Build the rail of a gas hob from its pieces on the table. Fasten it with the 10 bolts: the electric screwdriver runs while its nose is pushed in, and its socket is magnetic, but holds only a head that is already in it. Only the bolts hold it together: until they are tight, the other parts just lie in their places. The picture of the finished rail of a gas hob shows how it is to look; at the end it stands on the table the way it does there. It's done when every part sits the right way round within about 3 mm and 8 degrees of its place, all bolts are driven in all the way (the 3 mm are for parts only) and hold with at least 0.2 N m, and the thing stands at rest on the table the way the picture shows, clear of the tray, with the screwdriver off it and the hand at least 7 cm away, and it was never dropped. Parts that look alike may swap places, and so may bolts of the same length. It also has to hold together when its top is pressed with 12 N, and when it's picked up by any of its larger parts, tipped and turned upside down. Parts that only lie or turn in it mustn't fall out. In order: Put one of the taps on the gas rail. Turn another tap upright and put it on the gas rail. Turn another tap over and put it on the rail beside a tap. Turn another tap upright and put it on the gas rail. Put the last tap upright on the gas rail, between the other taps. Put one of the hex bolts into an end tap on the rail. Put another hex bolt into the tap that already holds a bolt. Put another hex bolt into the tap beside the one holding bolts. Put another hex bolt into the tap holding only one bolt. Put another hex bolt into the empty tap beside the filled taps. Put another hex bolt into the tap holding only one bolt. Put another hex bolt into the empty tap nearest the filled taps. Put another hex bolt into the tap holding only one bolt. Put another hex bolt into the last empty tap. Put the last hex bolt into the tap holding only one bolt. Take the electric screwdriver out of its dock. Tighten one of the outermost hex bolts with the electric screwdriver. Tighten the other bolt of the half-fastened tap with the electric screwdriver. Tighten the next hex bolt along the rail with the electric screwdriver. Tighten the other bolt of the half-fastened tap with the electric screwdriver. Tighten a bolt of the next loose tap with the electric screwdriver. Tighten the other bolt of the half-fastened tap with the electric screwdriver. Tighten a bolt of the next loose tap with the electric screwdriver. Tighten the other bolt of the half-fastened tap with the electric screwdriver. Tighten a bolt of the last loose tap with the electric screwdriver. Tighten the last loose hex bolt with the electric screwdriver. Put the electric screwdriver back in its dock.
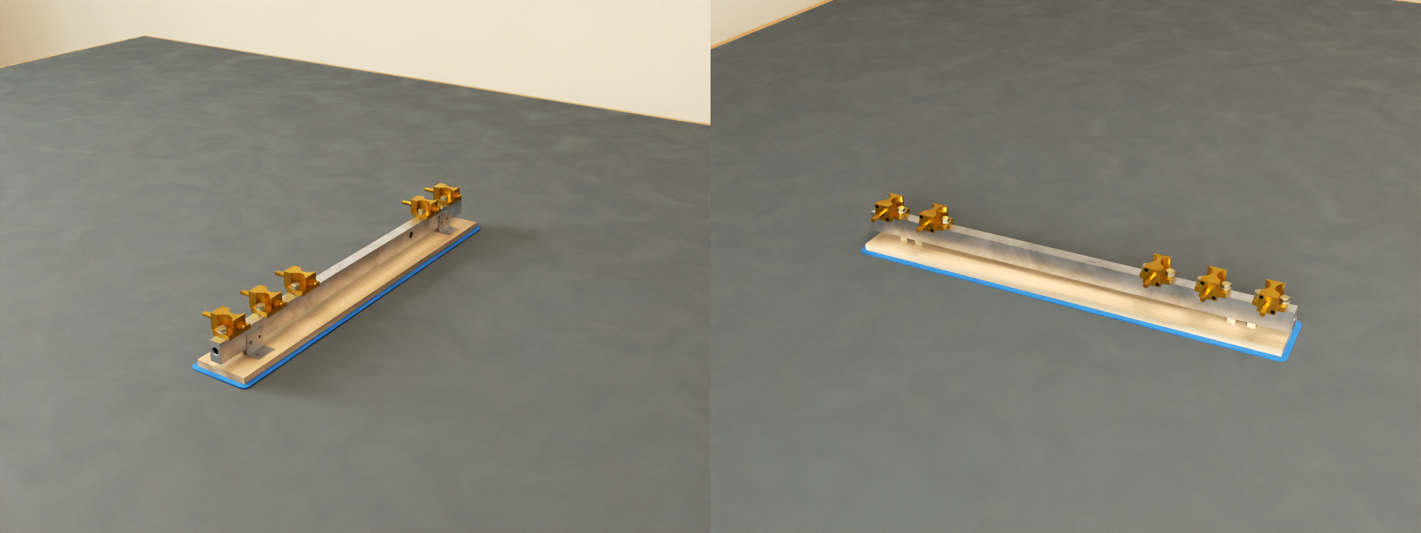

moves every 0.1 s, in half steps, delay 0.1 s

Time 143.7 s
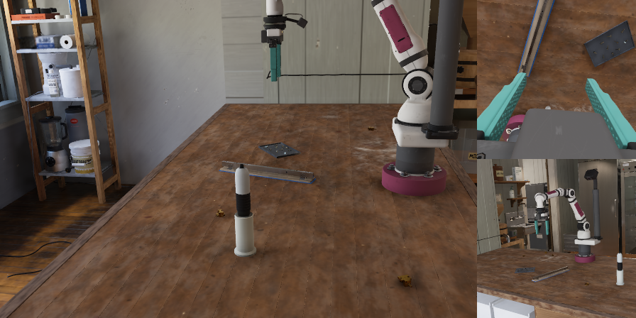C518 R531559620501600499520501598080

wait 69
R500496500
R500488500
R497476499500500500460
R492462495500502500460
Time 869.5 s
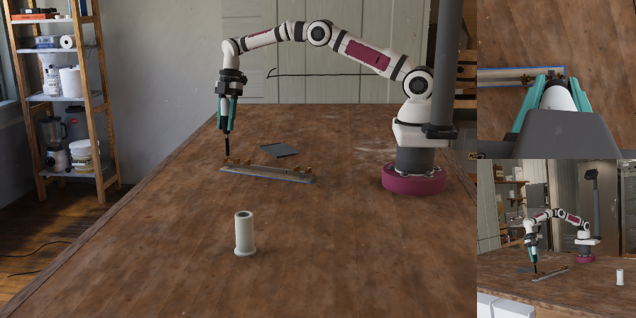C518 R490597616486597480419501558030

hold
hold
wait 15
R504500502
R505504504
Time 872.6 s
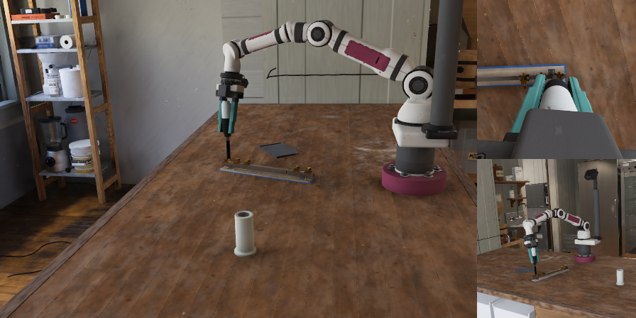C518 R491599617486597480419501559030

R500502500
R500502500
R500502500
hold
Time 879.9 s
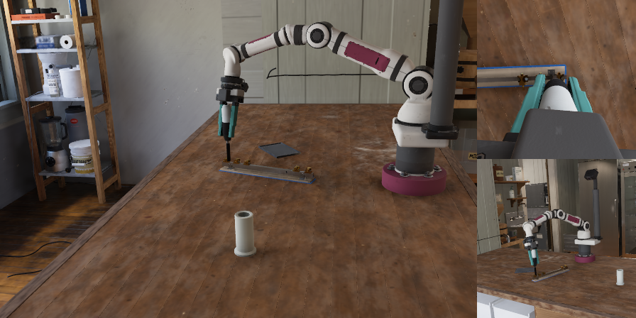C518 R491602618486597479419501559030

hold
R500508500
R498506501
R498502501500498500500
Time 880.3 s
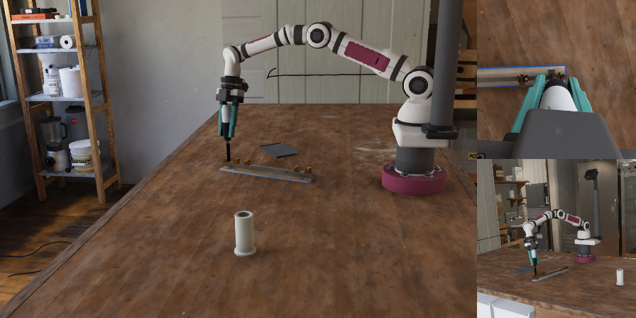C518 R491602618486597479419501559030

R501502502500496500500
R501502502500494500500
R500502500502492499500
R500502500502494499500
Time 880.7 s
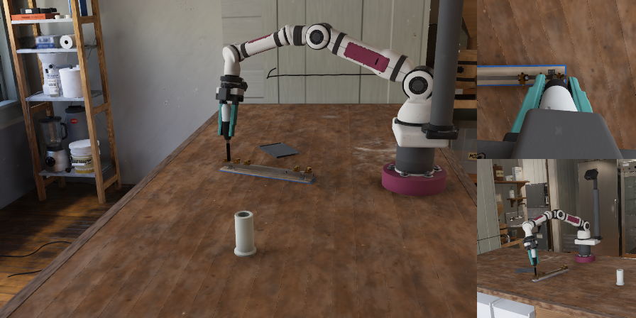C518 R491602618487597478417502556030

R500500500
R500498500
R500498500
R500494500
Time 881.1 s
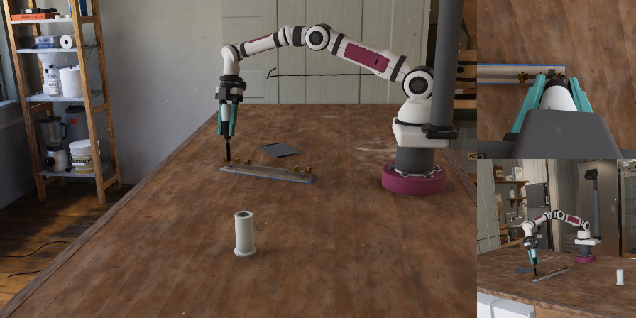C518 R491601618488597479416502554030

R500492500
R500490500500502500500
R500494500501508502500
R500498500501510502500
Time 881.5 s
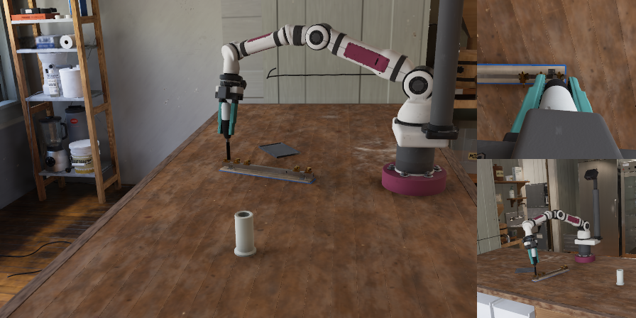C518 R491600618488597479417501555030

R500498500
hold
hold
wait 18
R500494500
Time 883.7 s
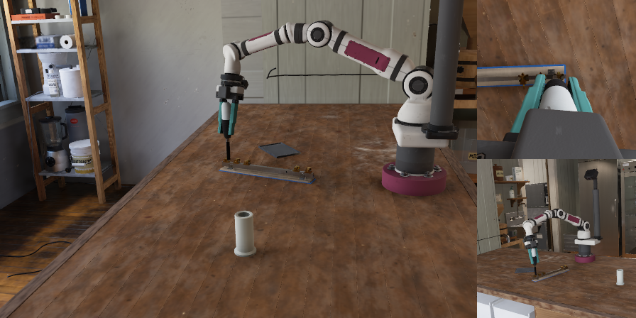C518 R491600617486597480419501558030

R500490500
R500488500
R498492501
R493494504
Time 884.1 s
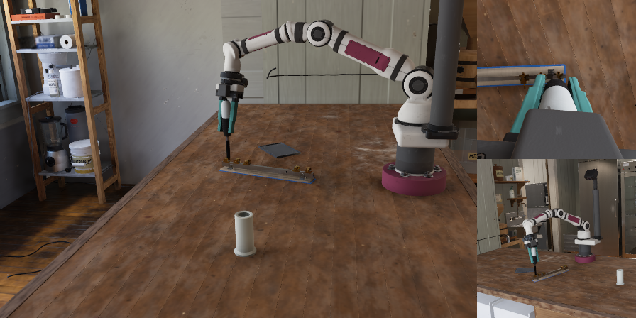C518 R491599617486597480419501558030

R491498508
R486498511
R483500511
R488502508
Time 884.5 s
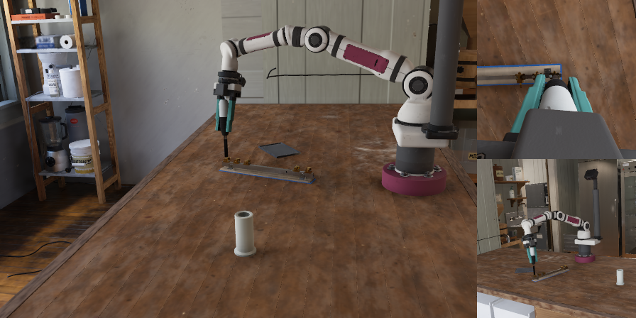C518 R489598619487597480419501558030

R495504503
hold
hold
hold
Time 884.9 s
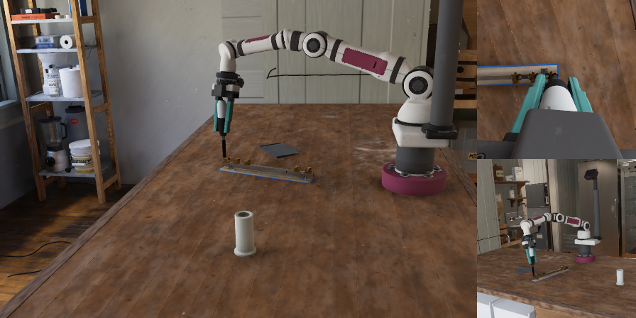C518 R488599620486597480419501558030

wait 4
R501498497
hold
hold
hold
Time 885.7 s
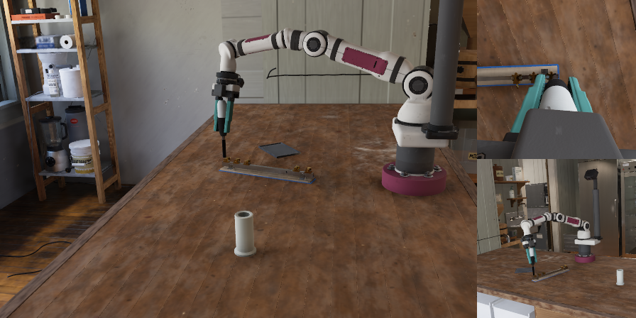C518 R488599619486597480419501558030

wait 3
R500500500
hold
R500500500
R500500500
hold
R500500500
hold
R500500500
hold
R501500502
hold
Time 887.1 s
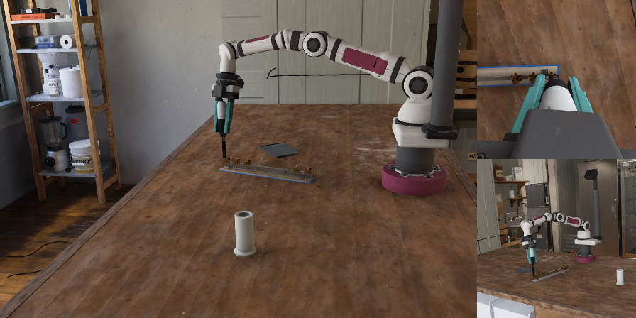C518 R488600619486597480419501558030

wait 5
R500500500
hold
hold
R500500500
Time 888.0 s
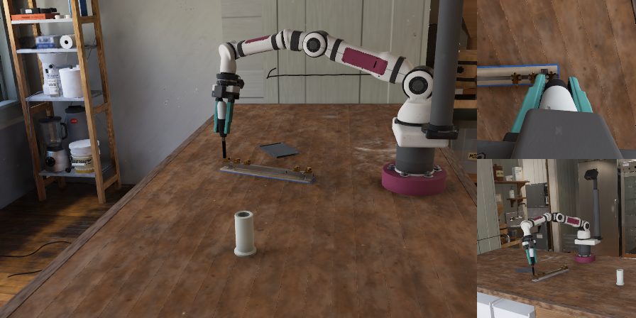C518 R488600620486597480419501558030

hold
R500500500
R500502500
hold
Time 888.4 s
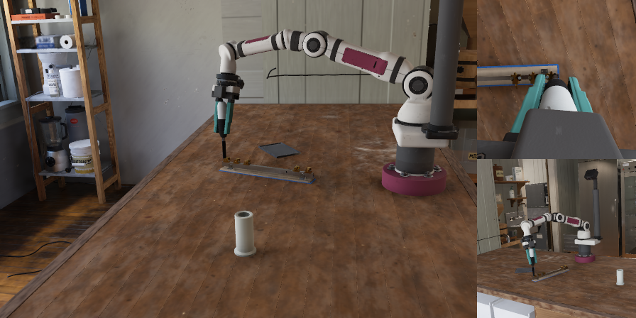C518 R488600620486597480419501558030

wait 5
R500502500
R500506500
R500508500
R500508500
